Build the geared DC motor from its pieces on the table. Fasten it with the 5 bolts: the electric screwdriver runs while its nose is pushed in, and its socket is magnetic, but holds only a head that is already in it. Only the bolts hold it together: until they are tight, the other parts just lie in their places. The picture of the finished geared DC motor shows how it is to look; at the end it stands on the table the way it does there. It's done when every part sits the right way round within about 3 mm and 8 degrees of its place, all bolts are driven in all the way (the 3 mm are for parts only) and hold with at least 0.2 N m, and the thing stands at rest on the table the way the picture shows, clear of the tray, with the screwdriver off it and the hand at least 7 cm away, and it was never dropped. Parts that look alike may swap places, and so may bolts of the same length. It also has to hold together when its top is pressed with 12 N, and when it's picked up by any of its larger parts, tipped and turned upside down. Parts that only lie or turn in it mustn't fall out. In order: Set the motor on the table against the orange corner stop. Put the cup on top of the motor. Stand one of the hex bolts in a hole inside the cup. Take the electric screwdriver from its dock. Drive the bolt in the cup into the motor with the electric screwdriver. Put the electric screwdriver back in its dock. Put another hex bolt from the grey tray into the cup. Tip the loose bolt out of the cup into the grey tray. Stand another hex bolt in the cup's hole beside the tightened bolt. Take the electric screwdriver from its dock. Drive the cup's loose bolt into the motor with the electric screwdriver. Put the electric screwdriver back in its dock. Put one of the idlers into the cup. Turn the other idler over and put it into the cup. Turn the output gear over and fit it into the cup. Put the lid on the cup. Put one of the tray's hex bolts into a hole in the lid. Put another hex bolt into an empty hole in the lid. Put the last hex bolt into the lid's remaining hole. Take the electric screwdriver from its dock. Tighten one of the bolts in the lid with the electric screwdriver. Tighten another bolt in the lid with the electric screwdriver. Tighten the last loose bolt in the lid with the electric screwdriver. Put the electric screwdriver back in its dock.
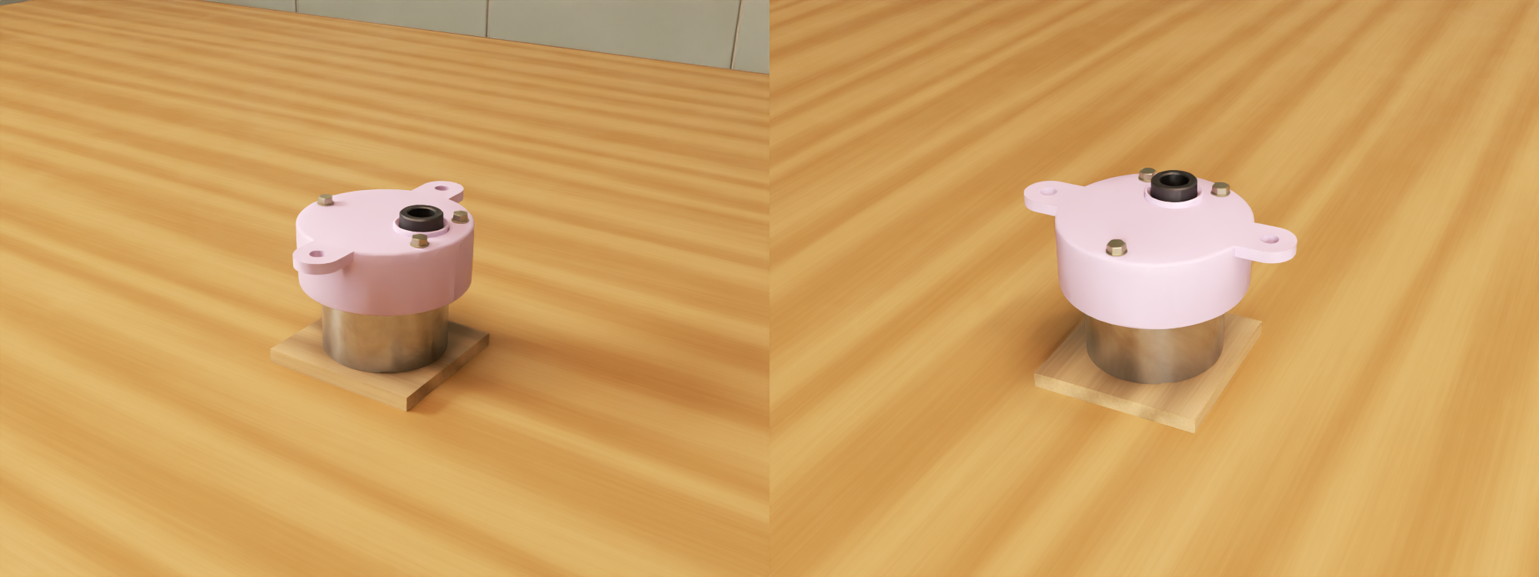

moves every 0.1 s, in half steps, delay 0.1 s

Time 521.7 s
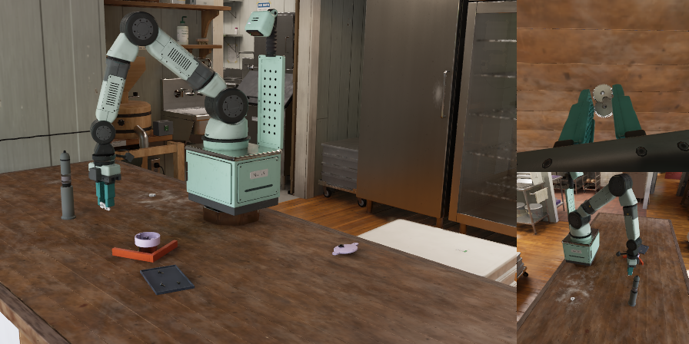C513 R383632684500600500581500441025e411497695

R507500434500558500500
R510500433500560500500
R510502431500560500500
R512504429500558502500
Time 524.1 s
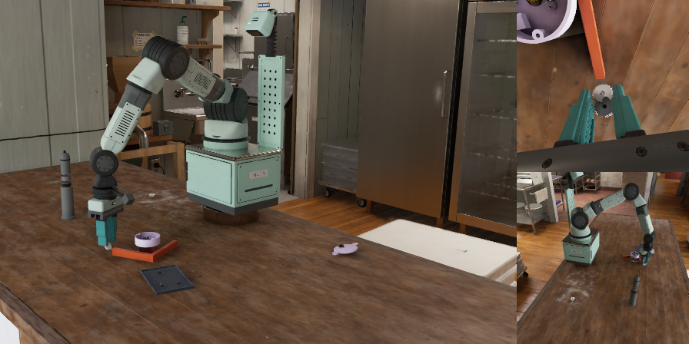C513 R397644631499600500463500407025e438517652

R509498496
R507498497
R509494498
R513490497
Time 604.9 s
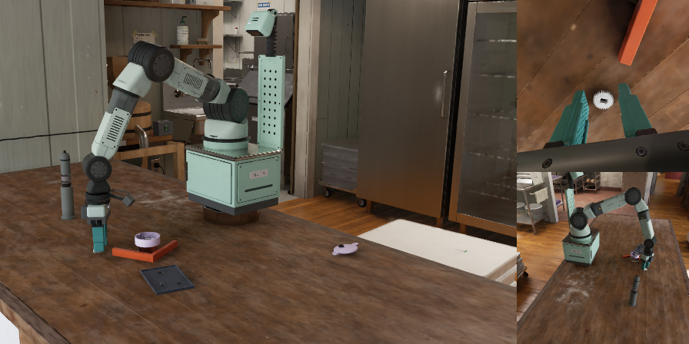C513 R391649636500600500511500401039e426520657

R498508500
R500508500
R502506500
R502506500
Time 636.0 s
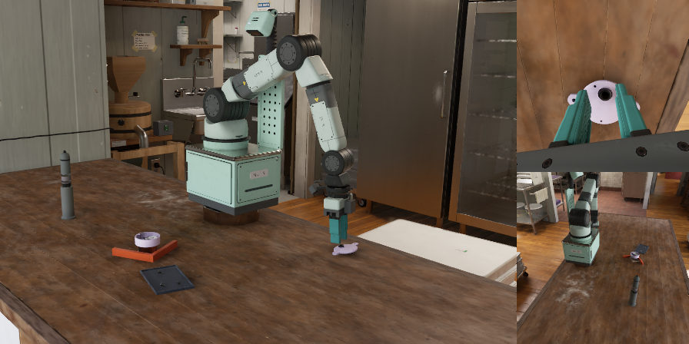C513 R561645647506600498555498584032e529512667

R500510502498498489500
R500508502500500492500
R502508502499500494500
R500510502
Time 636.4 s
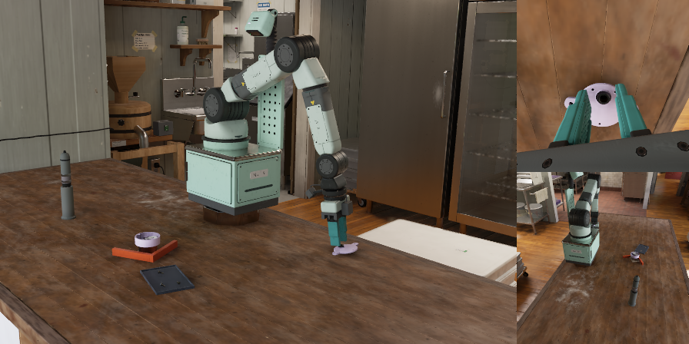C513 R561647647512599497554496584032e527513665

R500510502
R500510500
hold
hold
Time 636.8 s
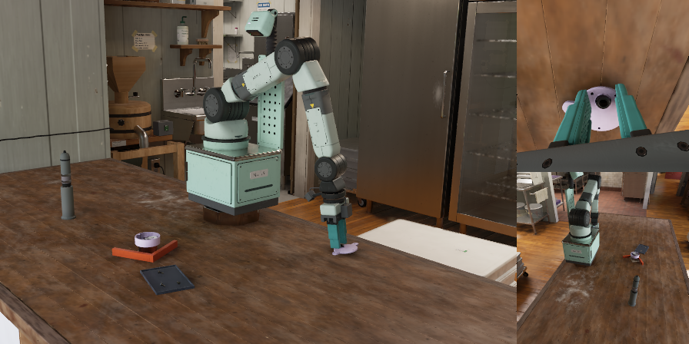C513 R561649647514599497554495584032e528515664

R500500498500500500468
hold
hold
hold
hold
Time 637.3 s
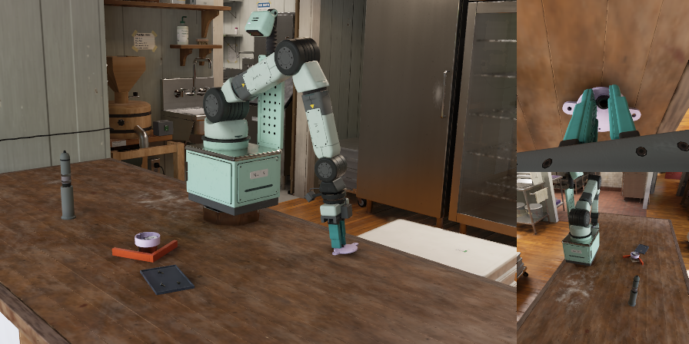C513 R561649647514599497554495584016e528515664

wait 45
R498496500
R498488500500502500500
R498470500500510500500
R494452499500520502500
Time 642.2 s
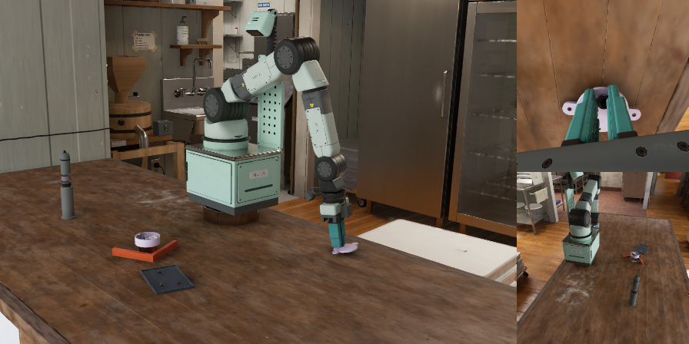C513 R561648647514599497554495584016e527514664

R481438494502532502500
R464432488502542502500
R446438485502548502500
R432448482502550502500
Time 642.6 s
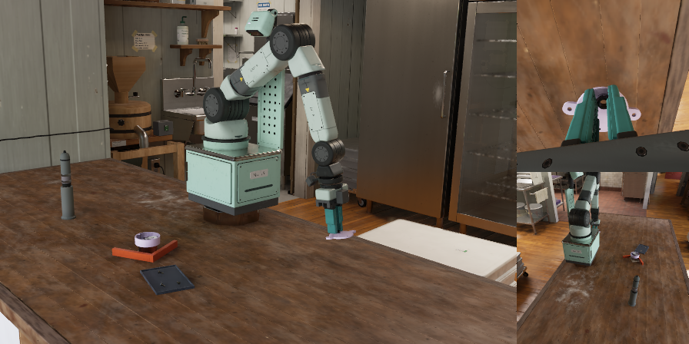C513 R557636646512599494571496570016e523503669

R420460480504550503500
R414466480504548503500
R411474484502548502500
R409480486502550502500
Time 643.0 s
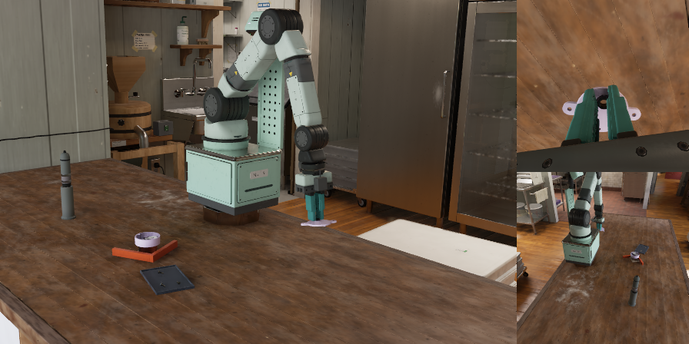C513 R541627642508599493591496540016e515494672

R410486490502550500500
R408490491504550501500
R407494495504550501500
R407496497504548503500
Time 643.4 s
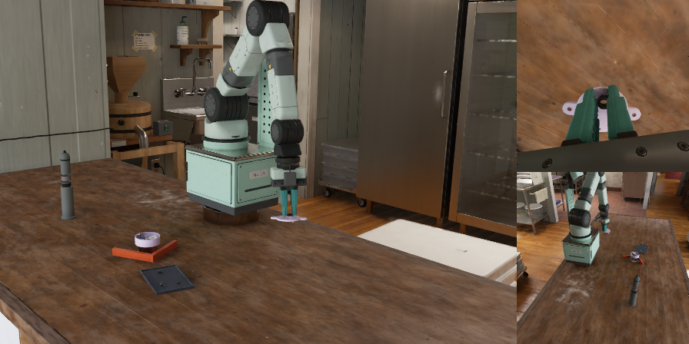C513 R521624640504600492600496505016e505489671

R406498499502548502500
R408498500502550500500
R408498502502550500500
R409500504504550501500
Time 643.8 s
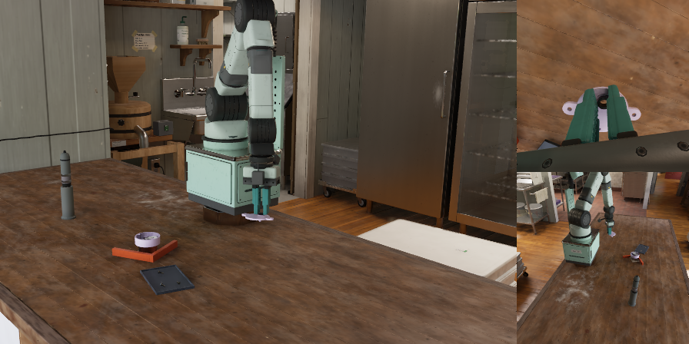C513 R502623640501600493595497469016e496487669

R411502506504548499500
R411500506502548498500
R411500506502550498500
R411502508502550500500
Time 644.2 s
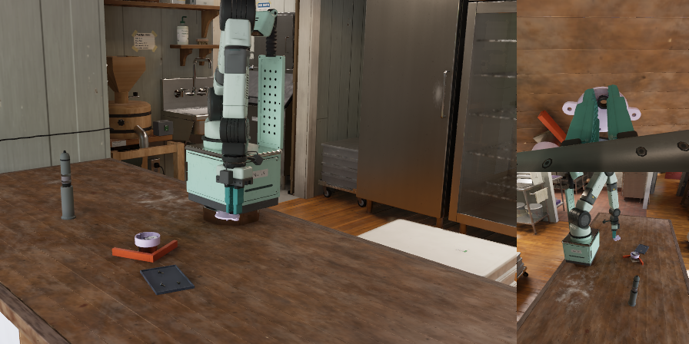C513 R483623641500600495578497437016e484486667

R408502512502548500500
R409502514502548498500
R411502515502550498500
R412504513502550498500
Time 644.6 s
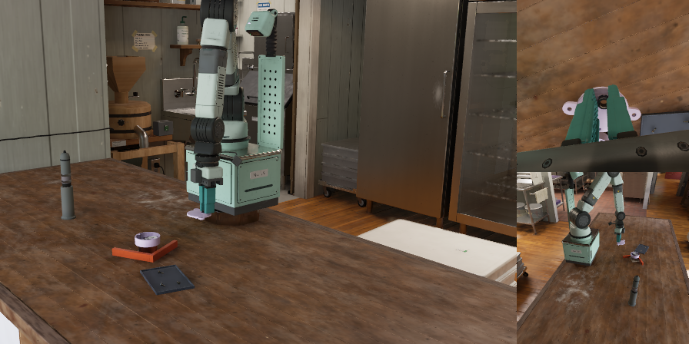C513 R466623643499600497554498416016e471486667

R414506513500548498500
R416506513500546498500
R424508513500542498500
R432512511500538498500
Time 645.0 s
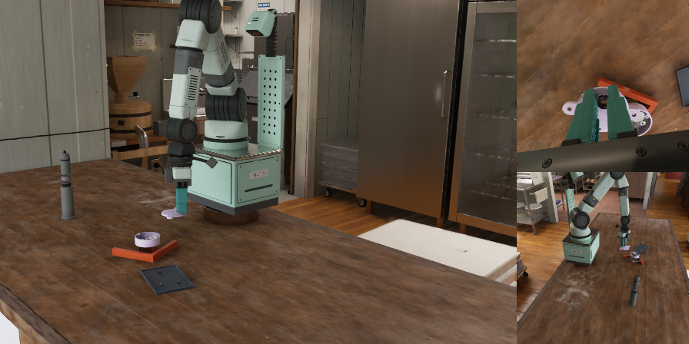C513 R445625646500600498517498402016e458488667

R451516508500528500500
R466516507500520500500
R483512503500512500500
R494508501
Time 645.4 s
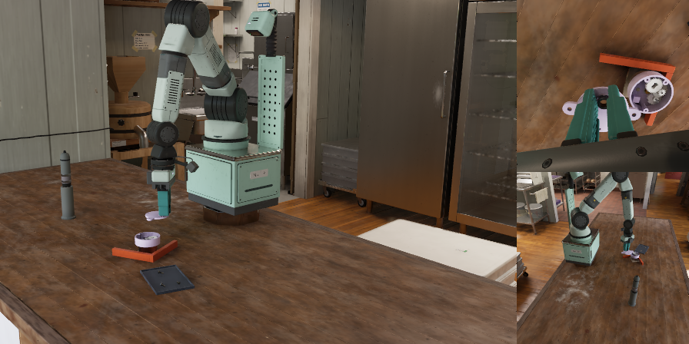C513 R434627648501600498495498400016e450491667

R500506500
hold
hold
hold
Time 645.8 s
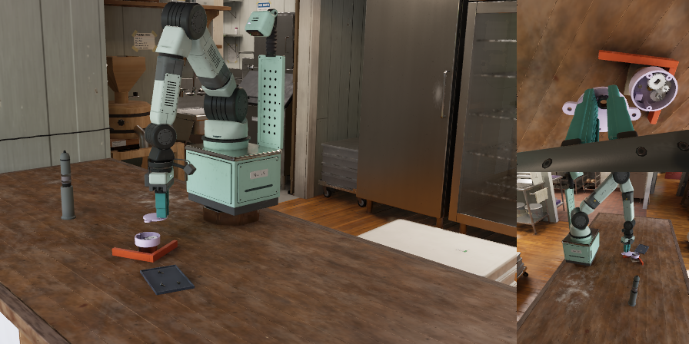C513 R434629648501600498493498400016e448492666

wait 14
R499498496
R498498487
R496496471
R493496454
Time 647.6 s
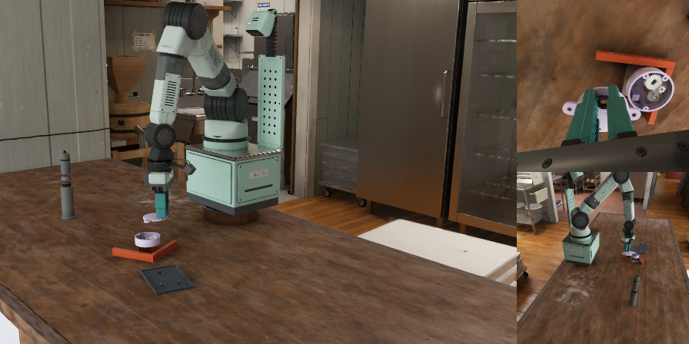C513 R434629646501600498493498400016e449492666

R491496435
R490500427
R493510435
R495522454
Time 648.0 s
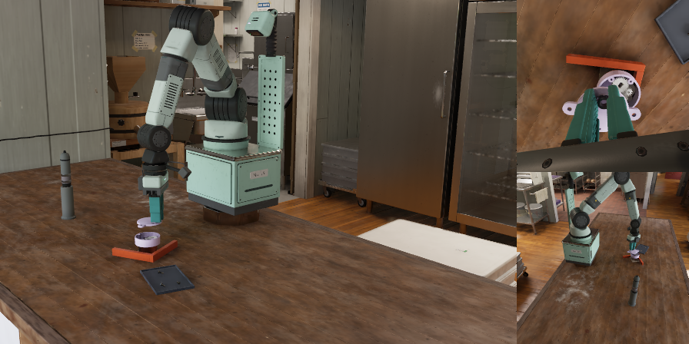C513 R432628633501600498493498400016e454495661

R497524477498500500500
R500518492
R500510498
R500506498
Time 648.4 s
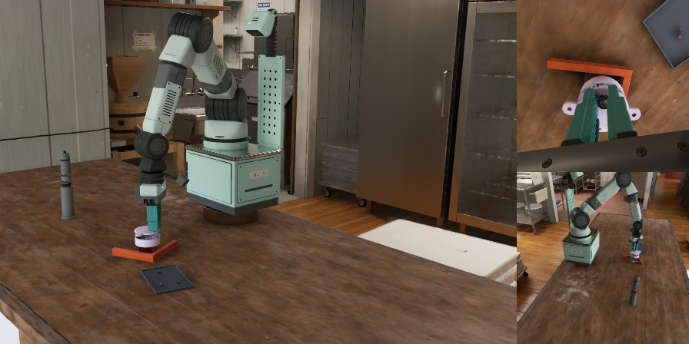C513 R431632629501600498493498400016e454500656

hold
hold
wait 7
R500500502502500500500
hold
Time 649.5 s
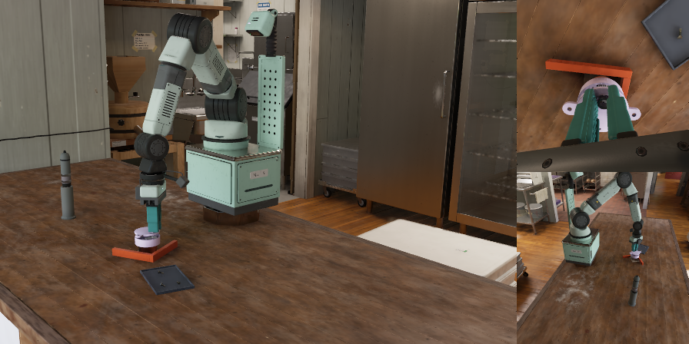C513 R431633628501600498493498400016e454501656

hold
hold
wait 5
R502500500502500498500
hold
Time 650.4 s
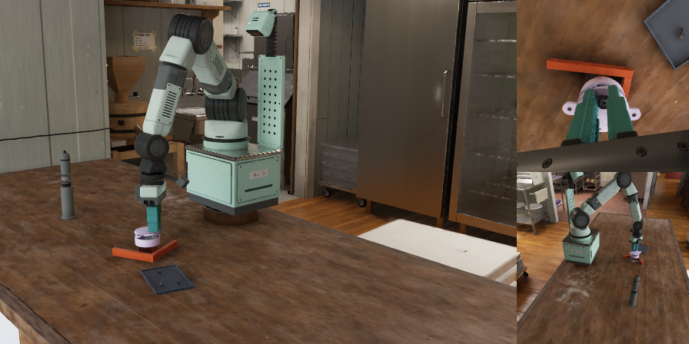C513 R431633629501600499493499400016e454501656

R500500500
hold
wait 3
R500504500
R500508500
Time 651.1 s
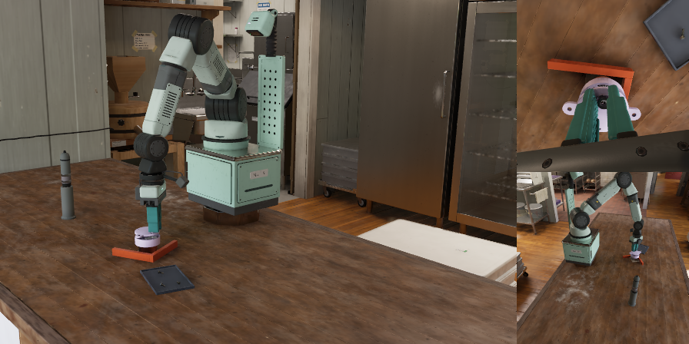C513 R431633629502600500493500400016e454501655

R498510500
hold
hold
hold
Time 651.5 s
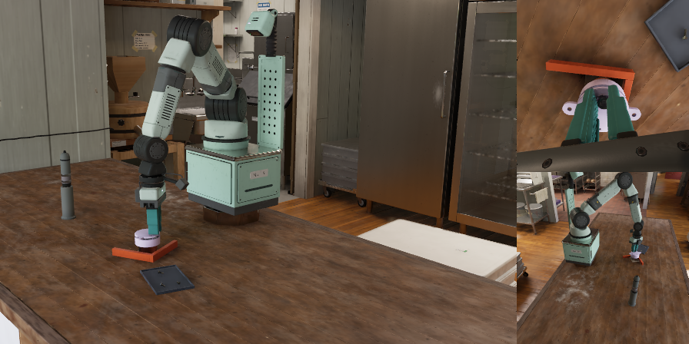C513 R431634629502600500493500400016e454502655

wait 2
R500502500
R500506500
R498512500
R498510500
hold
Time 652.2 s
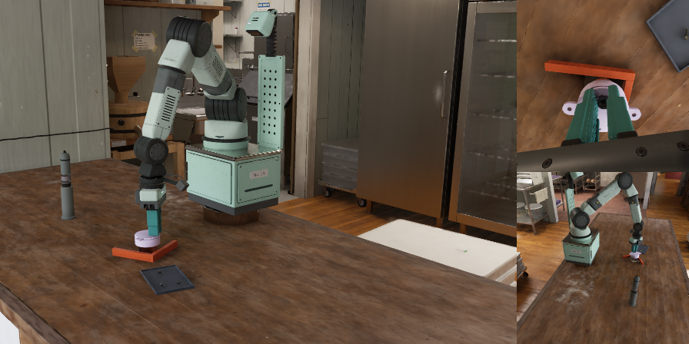C513 R431636629502600500493500400016e453503654

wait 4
R498502500500500500514
R498502500500500500512
hold
R500502500
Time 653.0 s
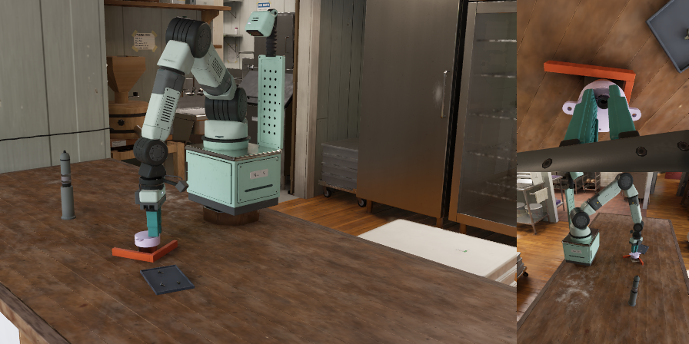C513 R431636629502600500493500400025e453503654

hold
R502498500
R502496500
R500490498
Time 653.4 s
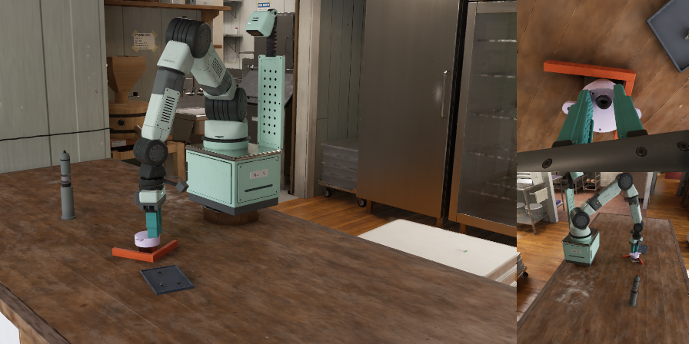C513 R431636629502600500493500400028e453503654

R500482500
R500472500
R500468500
R500472500
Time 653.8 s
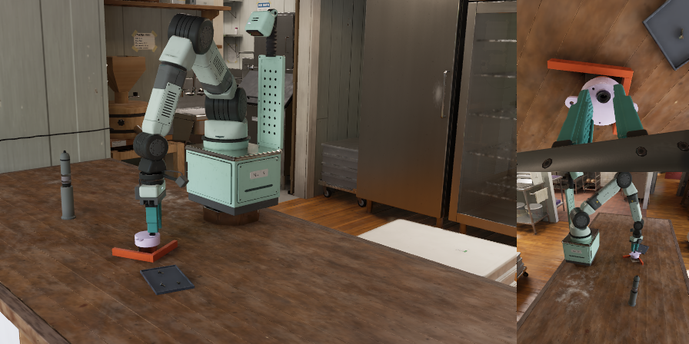C513 R431632628502600499493500400028e454501656

R500478502
R500486502
R500490500
hold
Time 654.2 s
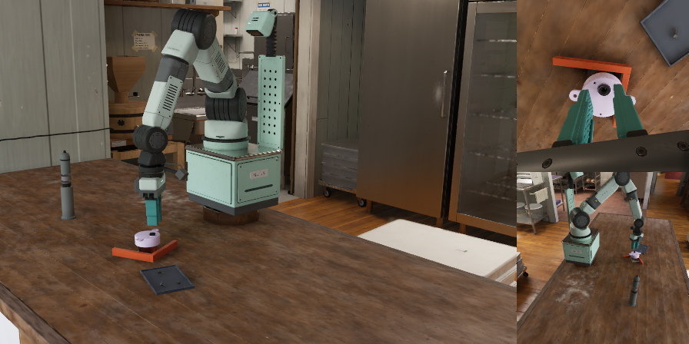C513 R431628629502600500493500400028e456497658

hold
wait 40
R500500500500500500496
R501500496
R504500493500504500500
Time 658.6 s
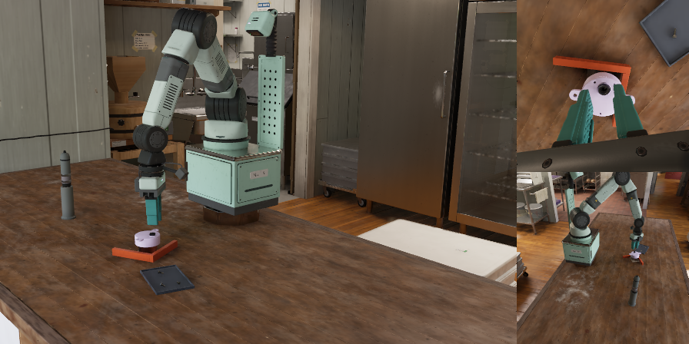C513 R431627629502600500493500400028e456497658

R513500476500510498500
R521500457500518498500
R531500437499526496500
R536500424499532496500
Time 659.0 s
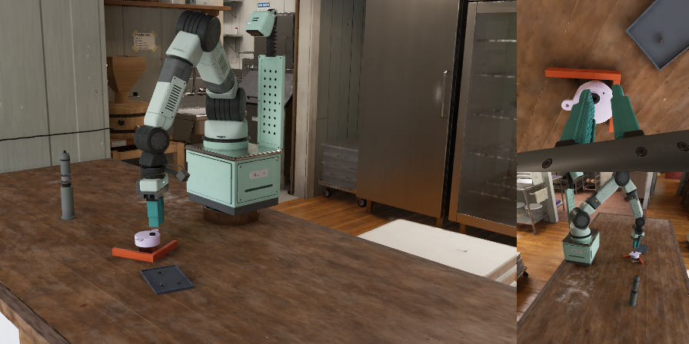C513 R434627622503600499483500401024e459499656

R537500418499534496500
R543502411497536495500
R540504412497536495500
R543506411497536495500
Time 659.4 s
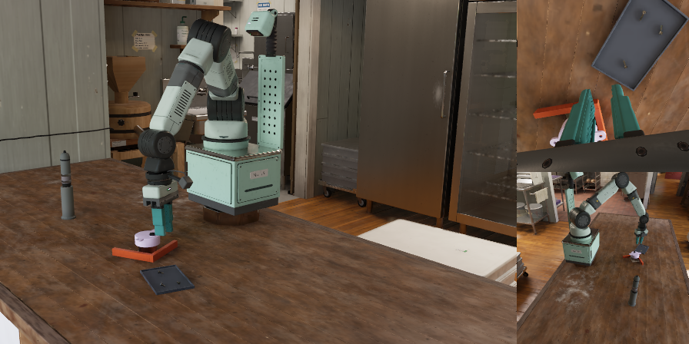C513 R442627604507600497459500409024e467505650

R542514415497534495500
R543522417497534495500
R538536426496534497500
R534548435496534497500
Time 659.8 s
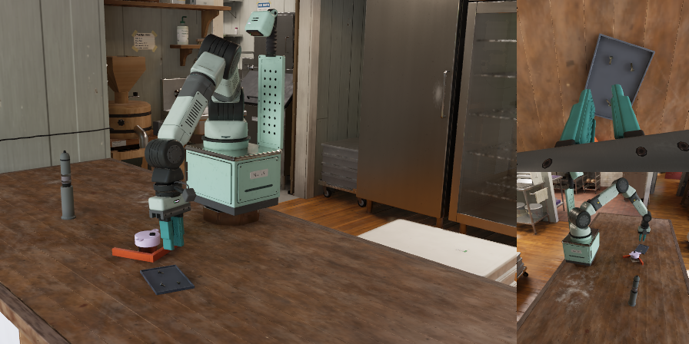C513 R451631587509599494438500422024e474516644

R524558452495532497500
R512560470495528497500
R503550484496518497500
R499538494498512500500
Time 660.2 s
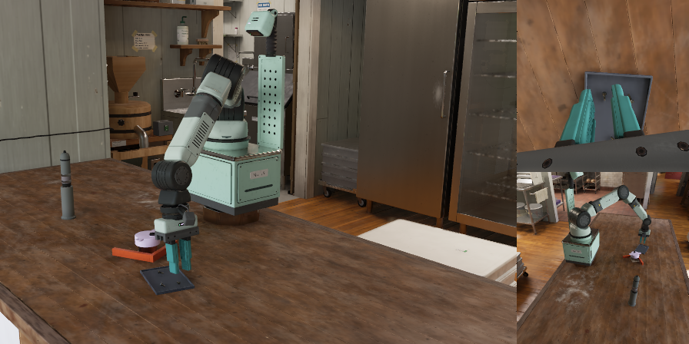C513 R456643578509599489422500437024e477528638

R498524498
R500514500
hold
hold
